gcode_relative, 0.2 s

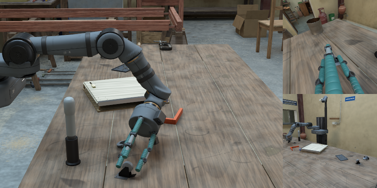R 555 -287 51, -33 -84 -42, -88 12 46, 56. Base. Camera 586 -1400 649, 1 94 -33, 100 -1 -1

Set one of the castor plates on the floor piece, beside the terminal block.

G91 G1 X0.1 Y-1.2 Z0.0 A5.1 B-2.3 C0.0 S56.0
